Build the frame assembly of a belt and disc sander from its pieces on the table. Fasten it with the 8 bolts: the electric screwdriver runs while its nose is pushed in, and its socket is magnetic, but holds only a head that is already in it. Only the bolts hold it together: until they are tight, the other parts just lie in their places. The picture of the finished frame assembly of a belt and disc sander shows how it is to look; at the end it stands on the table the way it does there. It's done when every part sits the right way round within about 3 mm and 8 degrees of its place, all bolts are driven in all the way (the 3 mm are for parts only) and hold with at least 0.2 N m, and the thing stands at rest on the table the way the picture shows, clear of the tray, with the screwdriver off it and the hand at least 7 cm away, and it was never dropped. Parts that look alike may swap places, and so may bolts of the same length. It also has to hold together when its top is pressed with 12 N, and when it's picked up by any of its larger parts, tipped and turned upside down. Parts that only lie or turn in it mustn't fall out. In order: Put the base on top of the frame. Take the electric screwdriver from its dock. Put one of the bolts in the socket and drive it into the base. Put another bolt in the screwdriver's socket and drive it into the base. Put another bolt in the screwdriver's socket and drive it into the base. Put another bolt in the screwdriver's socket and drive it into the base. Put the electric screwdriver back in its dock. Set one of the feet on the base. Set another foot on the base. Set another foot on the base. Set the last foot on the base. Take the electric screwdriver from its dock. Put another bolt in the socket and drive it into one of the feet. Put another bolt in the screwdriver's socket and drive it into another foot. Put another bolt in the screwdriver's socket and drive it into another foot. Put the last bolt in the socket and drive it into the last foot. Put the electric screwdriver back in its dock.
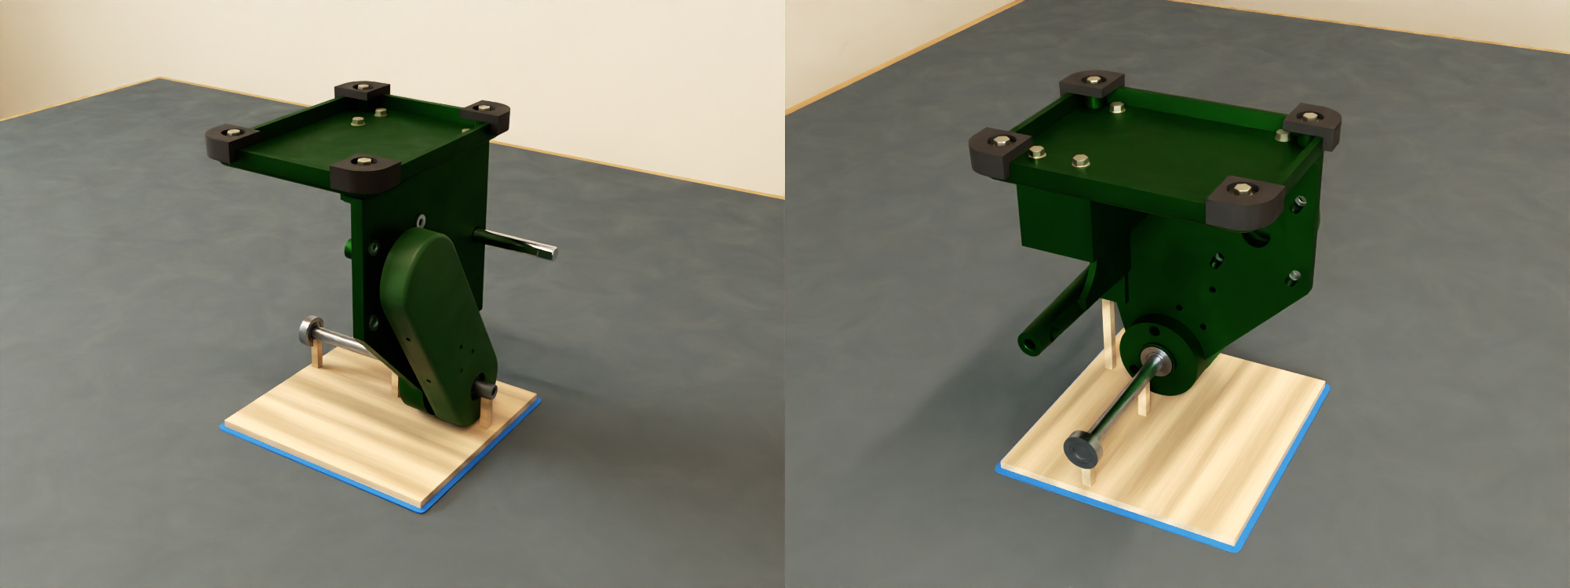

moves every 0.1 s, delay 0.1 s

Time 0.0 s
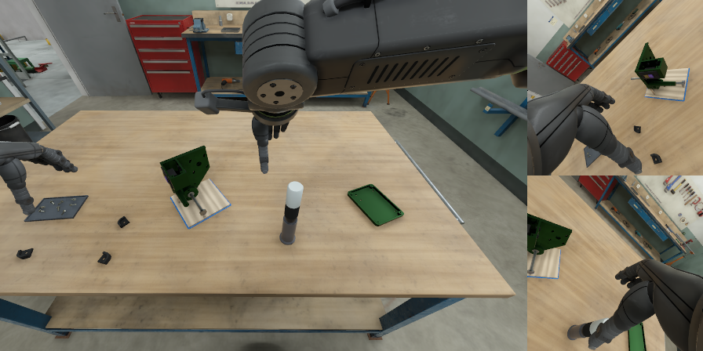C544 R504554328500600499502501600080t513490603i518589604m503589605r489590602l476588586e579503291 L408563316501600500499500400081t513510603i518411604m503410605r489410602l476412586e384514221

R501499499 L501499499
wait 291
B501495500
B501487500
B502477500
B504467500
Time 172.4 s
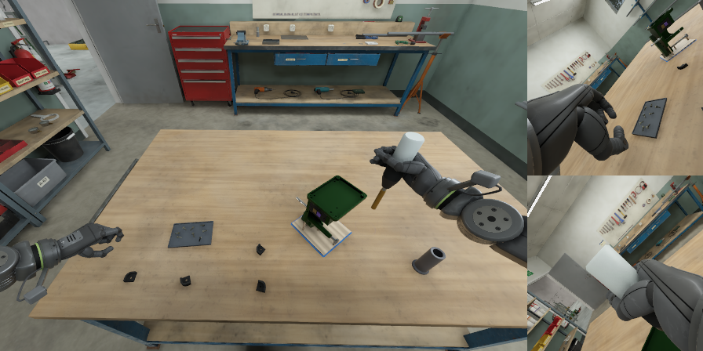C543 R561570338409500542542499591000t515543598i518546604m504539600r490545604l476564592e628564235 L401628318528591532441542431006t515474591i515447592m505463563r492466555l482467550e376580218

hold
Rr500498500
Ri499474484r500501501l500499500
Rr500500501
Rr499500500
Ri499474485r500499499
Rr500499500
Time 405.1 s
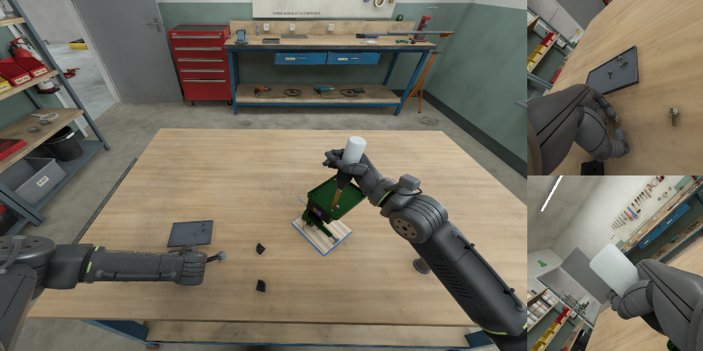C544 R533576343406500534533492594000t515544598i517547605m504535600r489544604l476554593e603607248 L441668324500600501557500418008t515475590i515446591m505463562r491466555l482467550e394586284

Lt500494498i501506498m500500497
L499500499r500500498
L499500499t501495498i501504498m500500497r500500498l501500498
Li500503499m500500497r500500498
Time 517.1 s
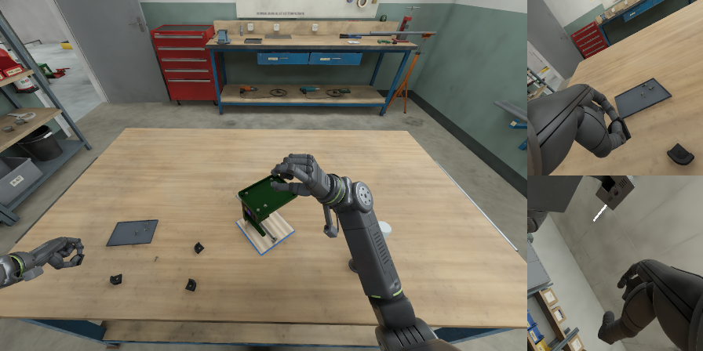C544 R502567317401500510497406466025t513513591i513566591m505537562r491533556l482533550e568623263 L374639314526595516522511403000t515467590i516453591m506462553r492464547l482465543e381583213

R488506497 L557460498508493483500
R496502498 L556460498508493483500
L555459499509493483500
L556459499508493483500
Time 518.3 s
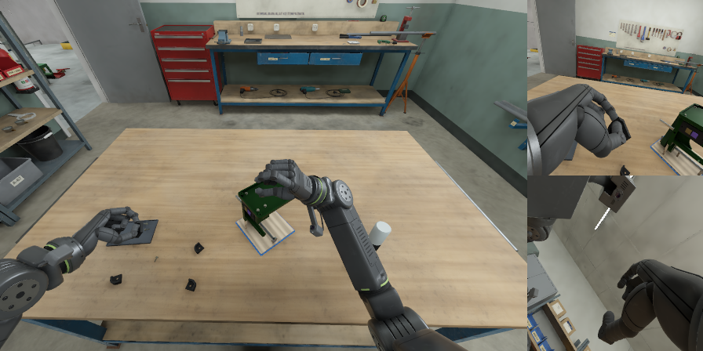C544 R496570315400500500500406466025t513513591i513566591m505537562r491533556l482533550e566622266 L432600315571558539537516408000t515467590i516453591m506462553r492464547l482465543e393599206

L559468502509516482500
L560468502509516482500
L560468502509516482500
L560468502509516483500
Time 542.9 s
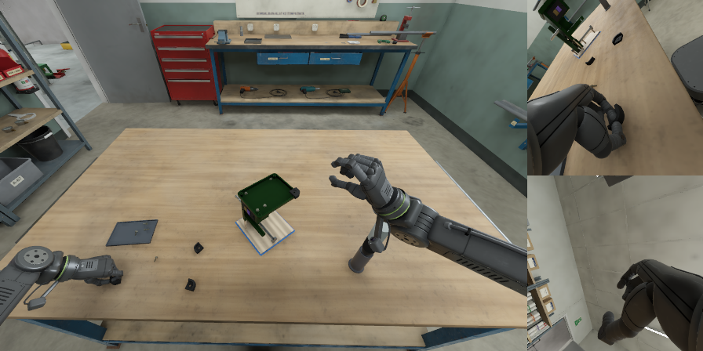C544 R531566323417501556480406472025t513513591i513565592m505536562r492534555l482532550e623577255 L385665307500600500408500461000t515468589i516453591m506462552r492464547l482465543e385598235

R472488499500486500500 L510472500498498496500t501494498i501505498e483472497
R466488500500483500500 L520464500496497492500
R462490501500480500500 L529459502495495488500i501506497
R459494502500479500500 L537456503493493484500t501494497
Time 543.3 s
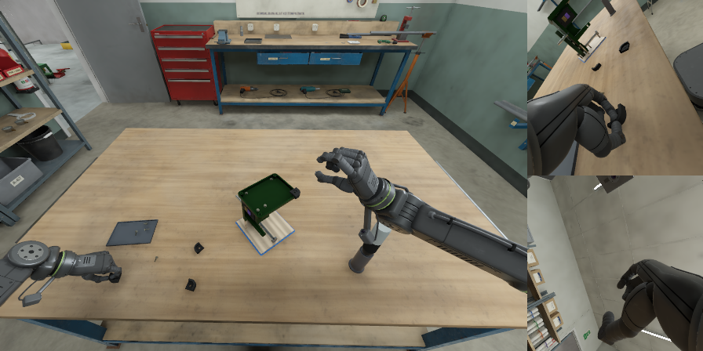C544 R521563323409500541485406469025t513513591i513565592m505536562r492534555l482532550e618581266 L390656307505600497409504458000t515467590i516453591m506462552r492464547l482465543e381589233

R457498503500478500500 L542454504492492481500
R458503502500479500500 L545453504492492480500
R460507501500480500500 L546453504492492479500
R466508499500483499500 L545453504492492479500
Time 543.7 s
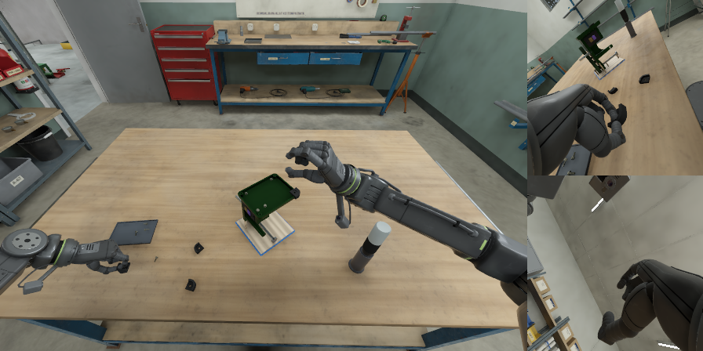C544 R506563323401500517494406466025t513513591i513565592m505536562r492534555l482532550e606584280 L404641309526596490416518449000t515467590i517453591m506462552r492464547l482465543e379587232

R471508499500485499500 L545453503492492480500
R479506498500490499500 L545453503491492480500
R489503499500494500500 L546452503491491480500
L546452503491491479500
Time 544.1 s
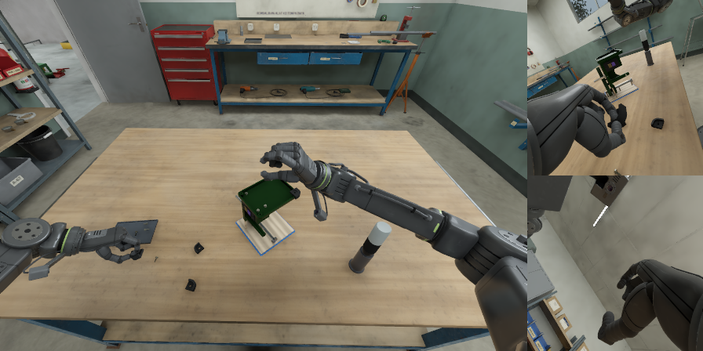C544 R497565322400500501499406466025t513513591i513565592m505536562r492534555l482532550e598585288 L419626310547587485426530440000t515467590i517453591m506462552r492464547l482465543e380588231

R501500499 L545452504492491479500
L546453504492492479500
L547455504492492479500t502494497e504507503
L548458504492491479500
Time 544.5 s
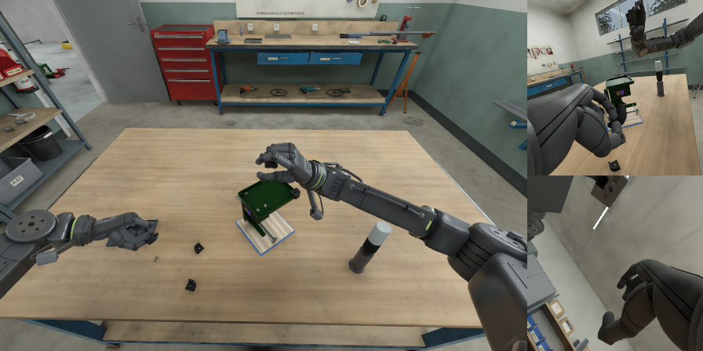C544 R496565322400500500500406466025t513513591i513565592m505536562r492534555l482532550e598585288 L435610312567572483441539430000t515467590i517453591m506462552r492464547l482465543e381590231

L550461503491491479500
L551462503491491479500
L551463501491491479500
L551463501491491478500e507512509
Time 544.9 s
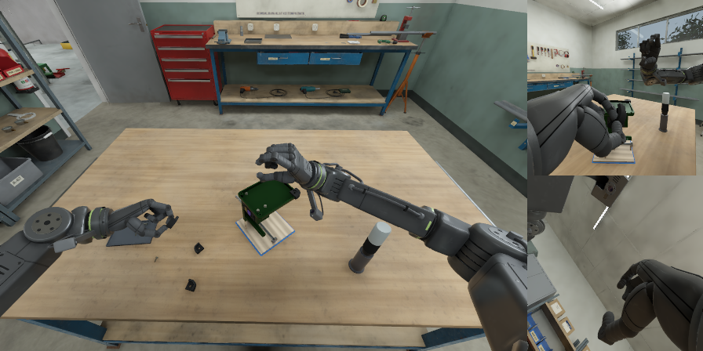C544 R496566322400500500500406466025t513513591i513565592m505536562r492534555l482532550e598585288 L450598313582555484455543421000t515467590i517453591m506462552r492464547l482465543e382592232

L552463502491490478500
L552462503491490478500
L551462503492490479500i500506496
L549463502492491479500
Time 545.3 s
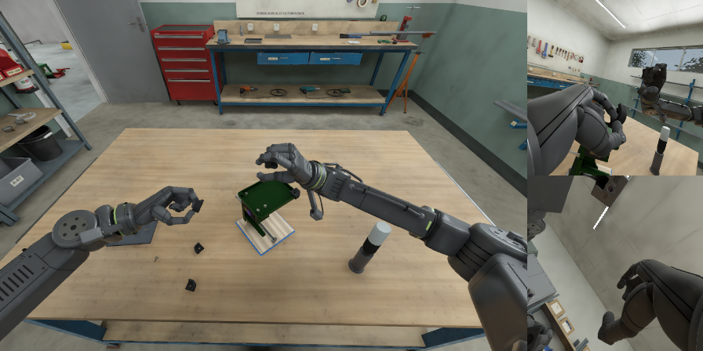C544 R496566322400500500500406466025t513513591i513565592m505536562r492534555l482532550e598585288 L470584315595529489477542412000t516467590i517453591m506462552r492464547l482465543e384595239

L547464501492491480500
L542467501493492482500
L534471501494493485500i501506497
L522480501496495489500
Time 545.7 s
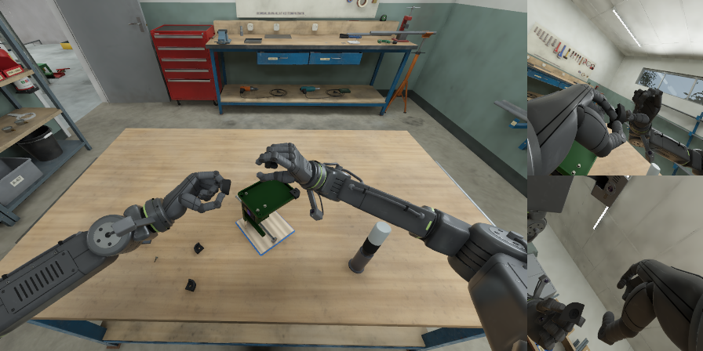C544 R496566322400500500500406466025t513513591i513565592m505536562r492534555l482532550e598585288 L484574316599509495492537408000t516467590i516453591m506462552r492464547l482465543e383590249

L511489500
R500499498
hold
hold
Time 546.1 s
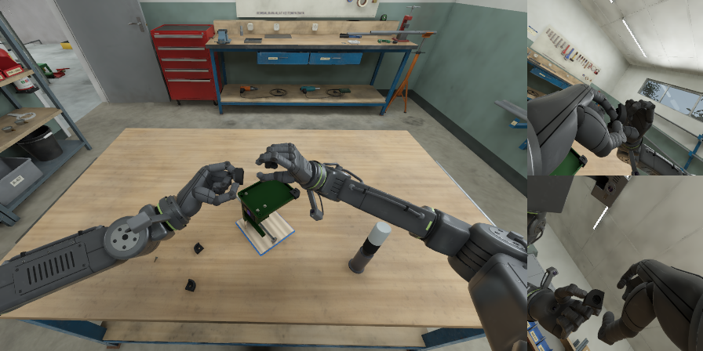C544 R496565322400500500500406466025t513513591i513565592m505536562r492534555l482532550e598585288 L489569316600500500500534406000t516467590i517454591m506462552r492464547l482465543e382583258

hold
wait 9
R499500498500501500500
R495501495500502501500
R490501492500503501500e497505500
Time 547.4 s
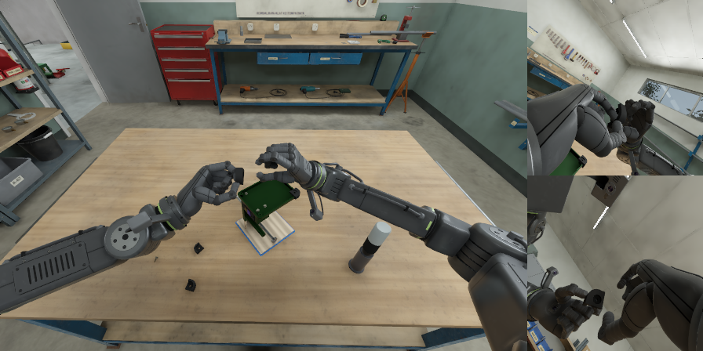C544 R496566322400500500500406466025t513513591i513565592m505536562r492534555l482532550e598585287 L489568316600500500500534406000t516467590i517454591m506462552r492464547l482465543e382583258

R485501491499504502500
R483501491499504502500t500501500
R484501494
R487500497t501504500i501496500
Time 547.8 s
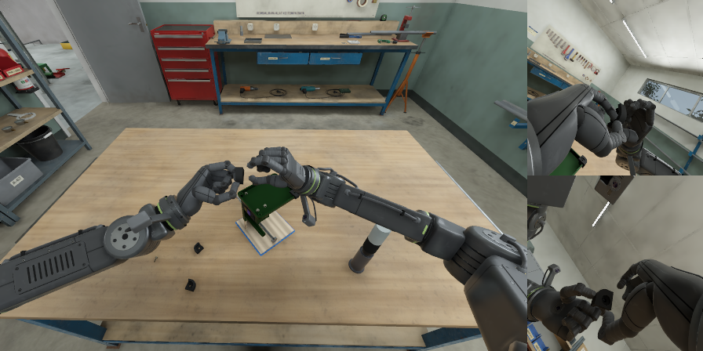C544 R491566320400498505500406467025t513513591i513565592m505536562r492534555l482532550e595588288 L489568316600500500500534406000t516467590i517454591m506462552r492464547l482465543e382583259

R492499499t500502499i500497499
R496499499t500504499i500495499m500500498r500500497l500501498
Rt500504499i500496499m500500497l501500498
Rl501500498
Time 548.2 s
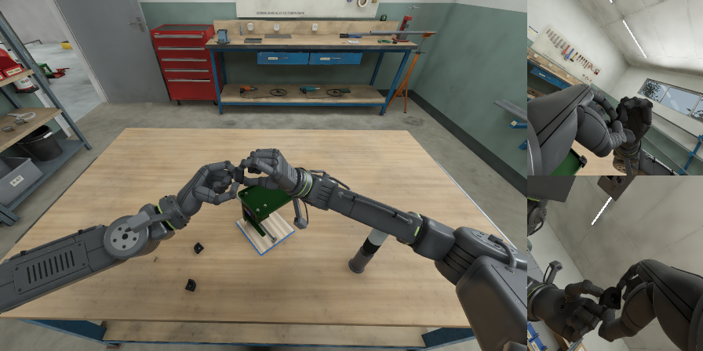C544 R488566320400498505500406467019t513517590i514561591m505536561r492534554l482533549e594589288 L489568316600500500500534406000t516467590i517454591m506462552r492464547l482465543e382583259

Rm500500497r500500498l500500498
R500500499t500502500i500498499m500500497r500500498l500500498
Rt501502500i501496499r500500498
Rt501503500m500500497r500500498l500501498
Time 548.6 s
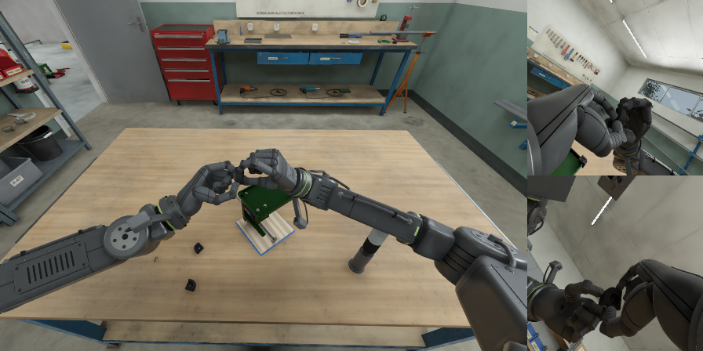C544 R488566320400498505500406467015t513520590i514559591m505536557r492534551l482533546e594589288 L489568316600500500500534406000t516467590i517454591m506462552r492464547l482465543e382583259

Rr499500498
Rt500503500i500496500m500501498
Rt500503499r500501499l500501499
Rr500501499
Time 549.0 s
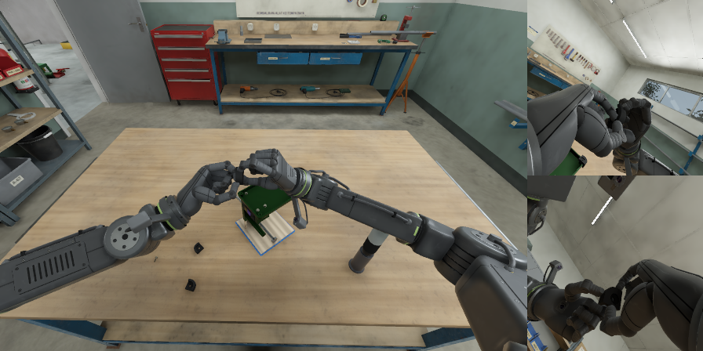C544 R488566320400498505500406467014t514521590i514558591m505537555r491534549l482534544e594589288 L489568316600500500500534406000t516467590i517454591m506462552r492464547l482465543e382583258

Rt500504499i501495498
Rr500501499
hold
hold
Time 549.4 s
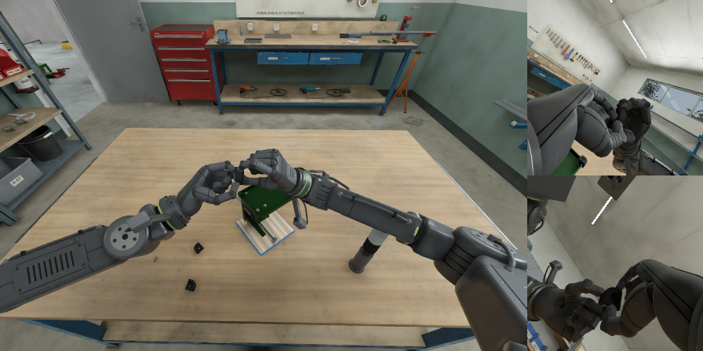C544 R488566320400498505500406467014t514521590i514558591m505537554r492535548l482535544e594589288 L489568316600500500500534406000t516467590i517454591m506462552r492464547l482465543e382583258

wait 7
Lt501496498i500505497
Lt500499499i500502499
Lt500501500i500499500
L498499499t500501500i500498500
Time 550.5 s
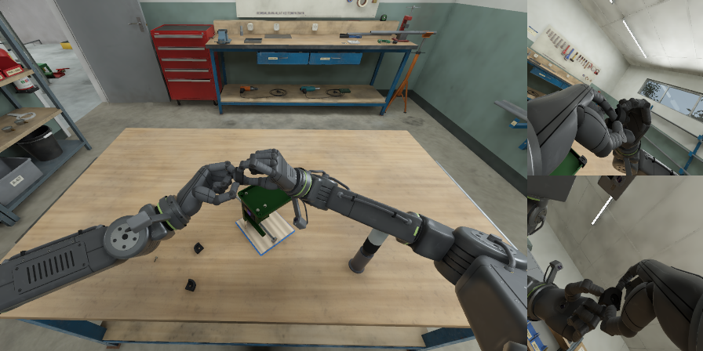C544 R488566320400498505500406467014t514521590i514558591m505537554r492536548l482535544e594589288 L489568316600500500500534406000t516468590i516453591m506462552r492464547l482465543e382583259

L494499499i500499500
R501499499 L487500499i500499500
R502499499 L480502499499500501500t500502500i500498500
R503500499500502499500 L474506499497500504500t500507500i500493500m500501504r500501503l500501502
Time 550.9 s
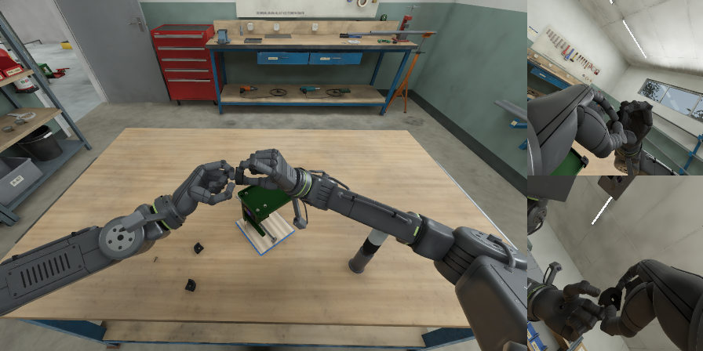C544 R488566320400498505500406467014t514521590i514558591m505537554r492536548l482535544e594589288 L485568316600500499500534406000t516469590i516451591m506462552r492464547l482465543e381585254

R504502501500504497500 L471511499495501507500t499507500i499494500m500502506l501502503
R504506504500507494500 L472518498493502511500t499506500m500501507r500502506l500501503
R503509507500510491500 L475523498490503515500m500500505r500500503e489484479
R501512510500514488500 L480527497488504517500i499499501m500500504r500500503l500500501
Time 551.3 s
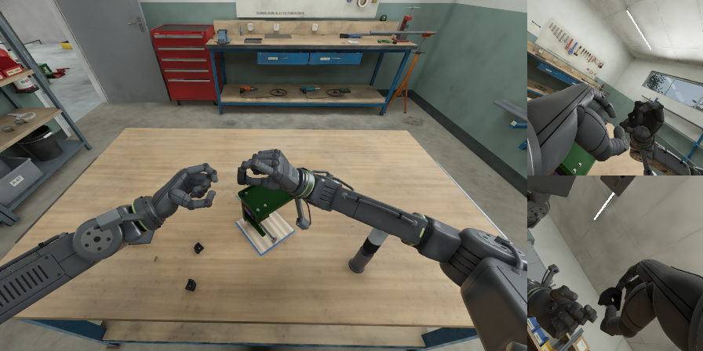C544 R489568321401504512492406467014t514521590i514558591m505537554r492536548l482535544e597588287 L476574316599511497494526404009t515476590i515446591m506463559r492466552l482466546e379586243

R498513512500517486500 L483529497487504519500r500500502l500500501
R497514514500518485500 L485531496487504520500l500500501
R496514514500519484500 L485532495487504521500r500500502l500500501
R496514514499519484500 L485533495486504521500r500501502l501501503
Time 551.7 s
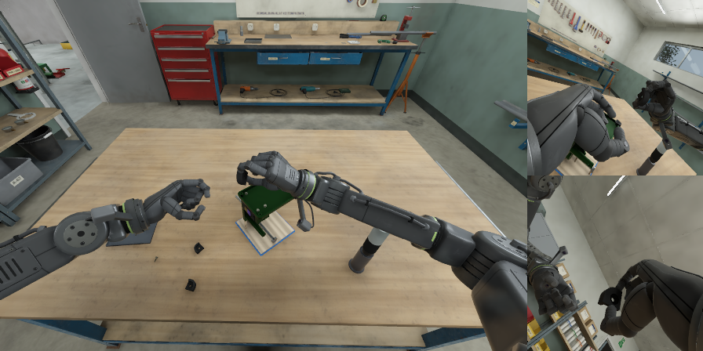C544 R488573327407520531471409471014t514521590i514557591m505537554r492536548l482535544e600587285 L470585315594532489486509401009t515476590i514445592m506464562r492466554l482466547e375572243

R496514514499519484500 L485533495486504521500
R496514514499519484500 L485532496486504521500
R496514514499519484500 L485532496487504521500l500500501
R496514513496518484500 L485533496488504521500
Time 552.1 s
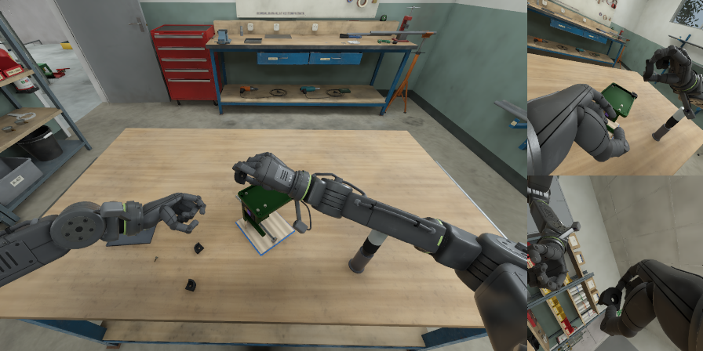C544 R487579333422537550449416481014t514521590i514557591m505537554r492536548l482535544e600588284 L465597313584550478481489402009t515476590i514445592m506464562r492466556l482467550e374569245

R496515512493517485500 L485535496490504521500
R497514511489515487500 L485537496495504521500
R497514510486513488500 L485539496499503521500
R497514510484512489500 L486542495504503522500
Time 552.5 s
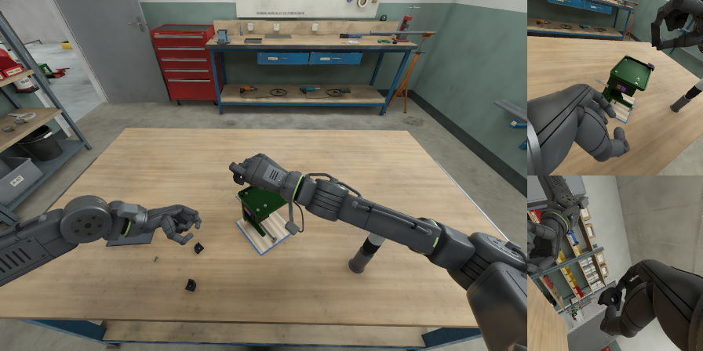C544 R486585337439554558434425501014t514521590i514557591m505537554r492536548l482535544e597588286 L459610312569566470481476405009t515476590i514445592m506464562r492466556l482467550e375571247

R497515510483512489500 L486544494509504522500
R497515511482513490500 L486545494511505522500
R497515511481513490500 L486546493512505522500
R497516511481512490500 L486546493513504522500
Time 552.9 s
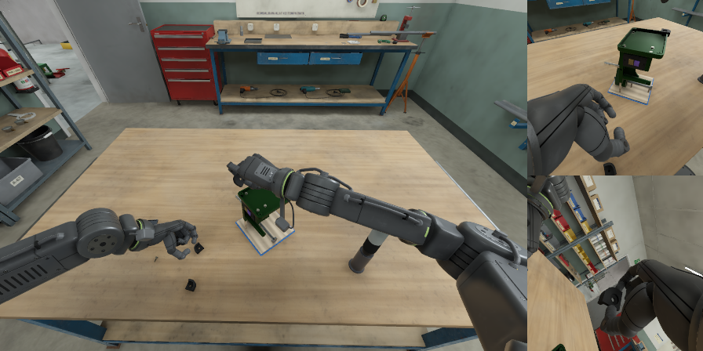C544 R486590341452570553428434522013t514521590i514557591m505537554r492536548l482535544e594587290 L455623311551582474482481404009t515476590i514445592m506464562r492466556l482467550e375573246

R497516510481512489500 L486547494513504522500
R497517510481512489500 L486546494513504521500
R497517510481512489500 L487546495513504521500
R497517511481512489500 L488545494513504521500
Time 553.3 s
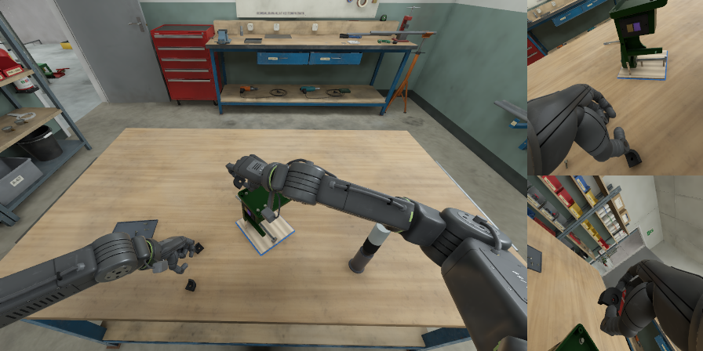C544 R485597344471587539426454548013t514521590i514557591m505537554r492536548l482535544e586583296 L448642309525596487480492402009t515476590i514445592m506464562r492466556l482467550e377580244

R497516512481513490500 L489543493512504520500e509524495
R497516512481513490500 L490538493510504517500
R497516511482512490500 L492531495508503514500
R497516511482511490500 L496519496506502509500
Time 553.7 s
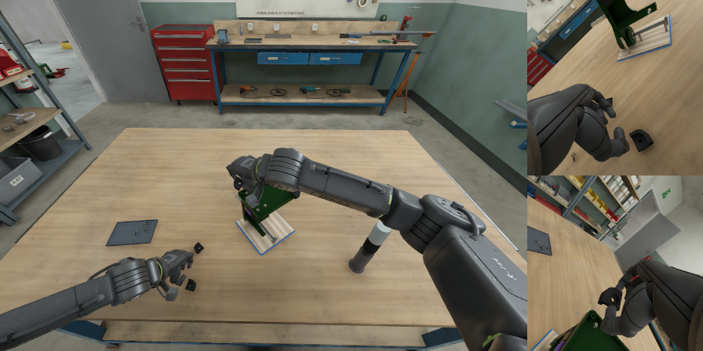C544 R484603348486597521430475567013t514521590i514557591m505537554r492536548l482535544e577580302 L444655308505600498477499403009t515476590i514445592m506464562r492466556l482467550e380587242

R497517511483511490500 L498509498
R498518510485510491500 L500502498501500502500
R498520507488508493500
R499520505492506496500
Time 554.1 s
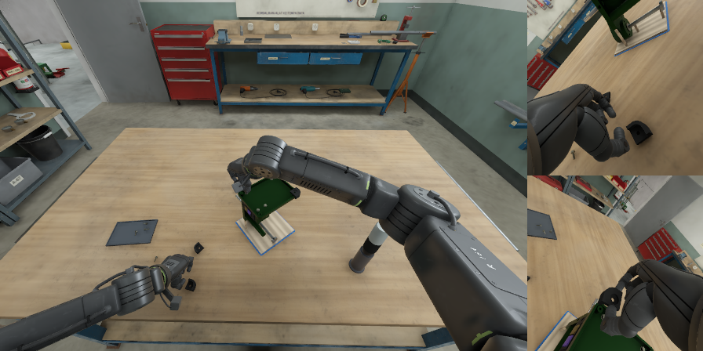C544 R483609351498600504437496577013t514521590i514557591m505537554r492536548l482535544e569578305 L443657307501600500476500403009t515476590i514445592m506464562r492466556l482467550e381589242

R500518502495504497500
R501512500
hold
hold
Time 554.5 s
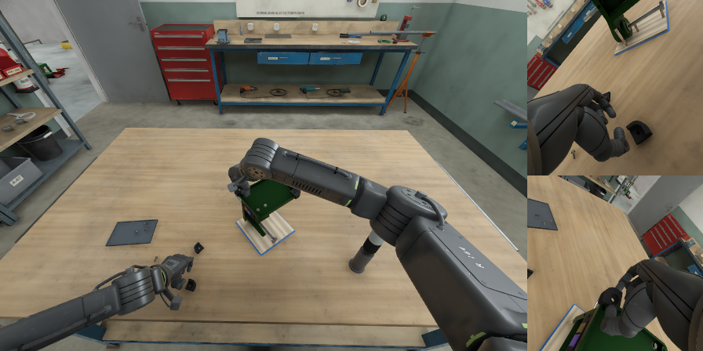C544 R483614352501600499439502580013t514521590i514557591m505537554r492536548l482535544e566579305 L443657307501600500476500403009t515476590i514445592m506464562r492466556l482467550e381589241

hold
Rt501504499
hold
hold
Ri500496499
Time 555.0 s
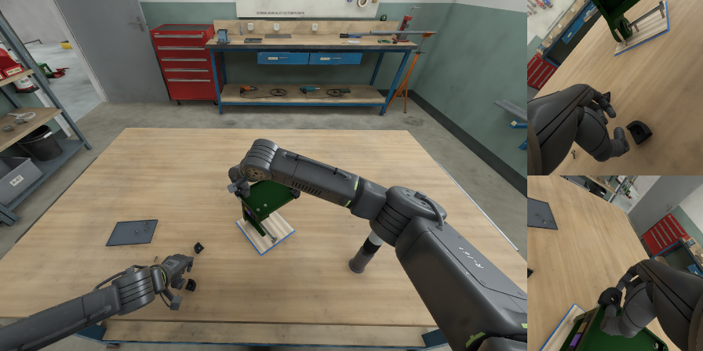C544 R483614352501600499439501580013t514521590i514557591m505537554r492536548l482535544e566579305 L443657307501600500476500403009t515476590i514445592m506464562r492466556l482467550e381589242

hold
hold
hold
hold
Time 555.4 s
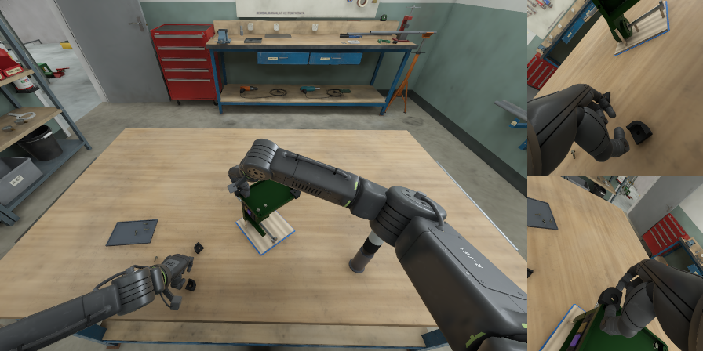C544 R483614352501600499439501580013t514521590i514557591m505537554r492536548l482535544e566579305 L443657307501600500476500403009t515476590i514445592m506464562r492466556l482467550e381589242

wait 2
Rt500504499
hold
R501500499
R501501499500502502500
R502502500499505503500i501496499
R503503500499507503500
R503504499498507503500
R502504499499506503500
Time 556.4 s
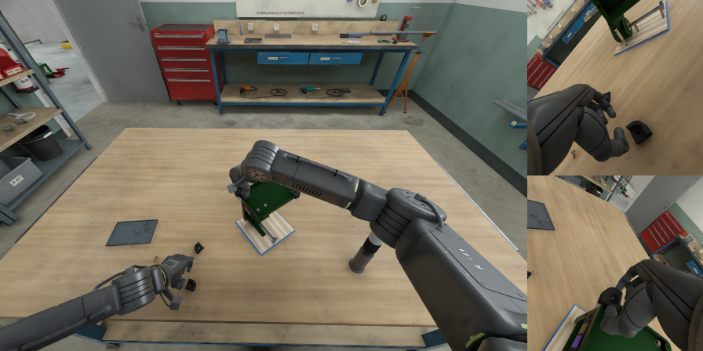C544 R483615352498600498444501583013t514521590i515557591m505537554r492536548l482535544e566581304 L443657307501600500476500403009t515476590i514445592m506464562r492466556l482467550e381589242

R502504499499504502500
R503503499
R504502499
R504500499
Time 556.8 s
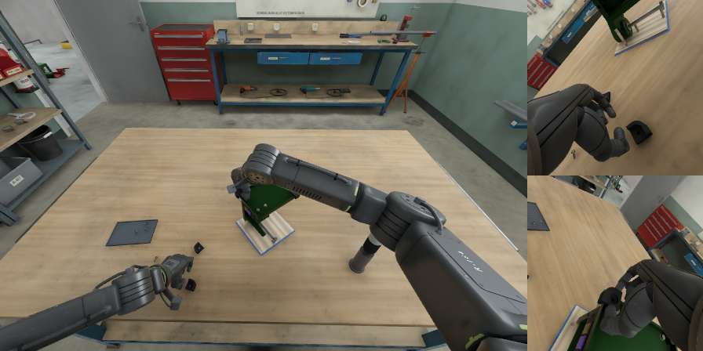C544 R484617352496600497448501585013t514521590i515557591m505537554r492536548l482535544e567582303 L443657307501600500476500403009t515476590i514445592m506464562r492466556l482467550e381589242

R504499498
R504499498
R504500498
Rt499503499
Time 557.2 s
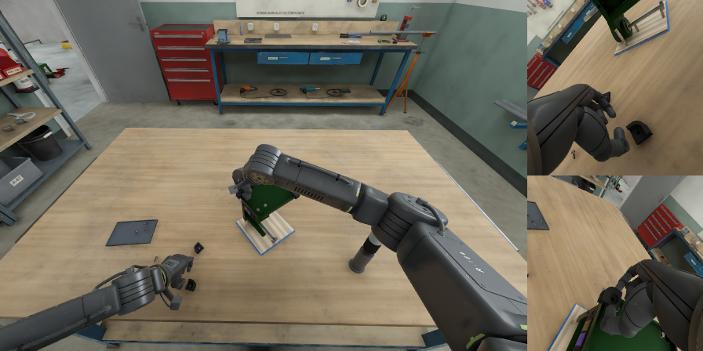C544 R484617352496600497448501585013t514522590i515558592m505537554r492536548l482535544e568582303 L443657307501600500476500403009t515476590i514445592m506464562r492466556l482467550e381589241

R503501498
hold
Rt500502499
hold
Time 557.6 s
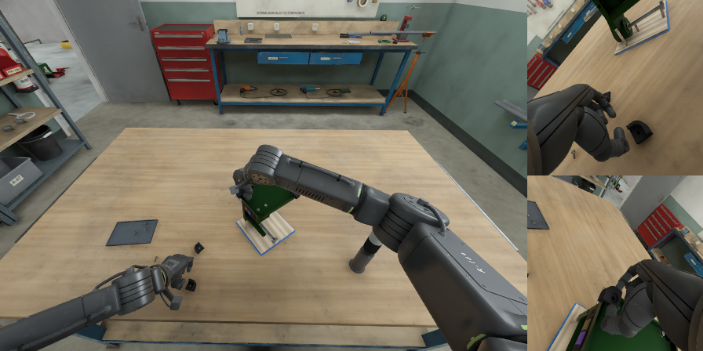C544 R483619353496600497448500585013t514522590i515558592m505537554r492536548l482535544e566584304 L442659309501600500476500403009t515476590i514445592m506464562r492466556l482467550e379591244

hold
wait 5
L503503499
L506507498
Rt500501500i500497499 L508512497500501501500
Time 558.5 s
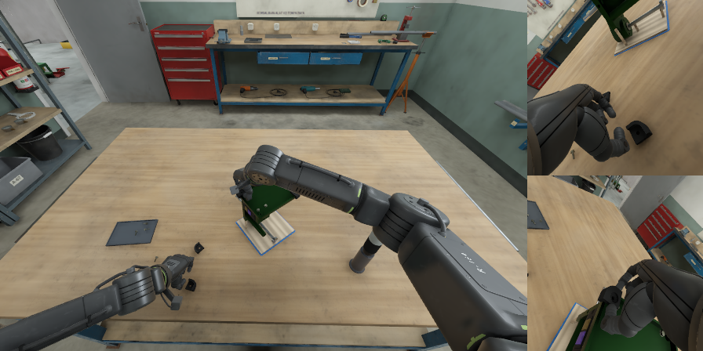C544 R483619353496600497448501585013t514522590i515559592m505537554r492536548l482535544e566584304 L442660309501600500476500403009t515476590i514445592m506464562r492466556l482467550e379592244

Rt500499500i500501500 L509515497
R502497498 L507516497
R502492498 L505514498
R502484498501500501500t500499500 L502510499
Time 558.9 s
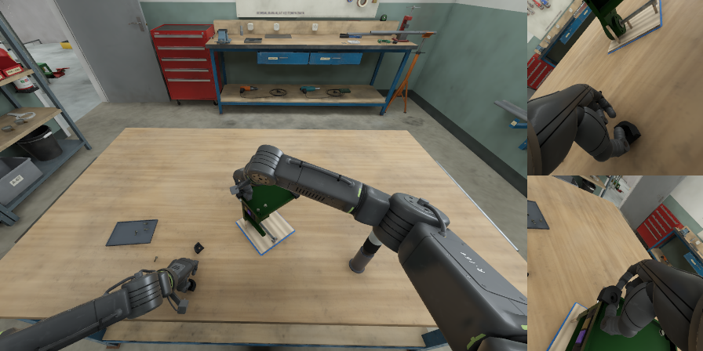C544 R485617351496600497448501585014t514522590i515560592m505537554r492536548l482535544e568582303 L446663307500600500476500403009t515476590i514445592m506464562r492466556l482467550e384593241

R503476498502499501500i500501500
R506471495505498503500t499493500i499505500m500500502r500500501l500500501
R510470491509497505500t499493501m500499505r500500503
R516471487513495508500m500499506l500499505 L501499499
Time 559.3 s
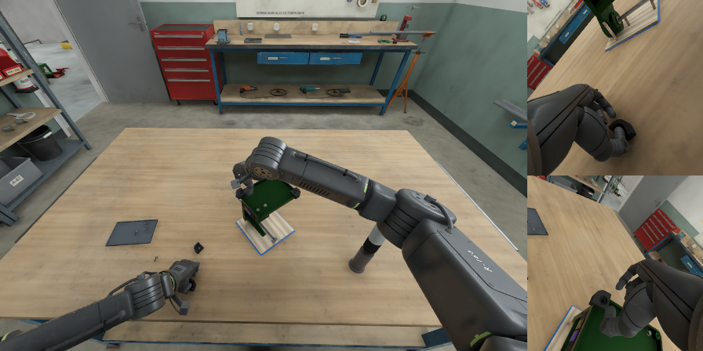C544 R486608351493600502446495584021t513517590i514564592m505537556r492536549l482535544e572580303 L446665307500600500476500403009t515476590i514445592m506464562r492466556l482467550e385595241

R521473484515493510500t500498500i499500500m500500505r500500503
R524473483517493511500t500499500i499501500m500500503l500500503e545503481
R525473482518492512500m500500502r500500502l500500501
R525474481519492512500t500499500i500501500l500500501
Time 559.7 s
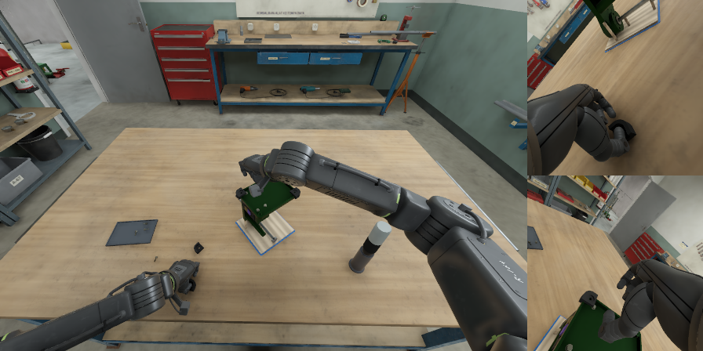C544 R493599346480596520442472577024t513514591i513565592m505537561r492536552l482534548e586581298 L446665307500600500476500403009t515476590i514445592m506464562r492466556l482467550e384595241

R525475482519492512500t500499500r500500502
R526475483519492512500
R526475483519492512500r500499501
R526475483519492512500r500498502l501499501
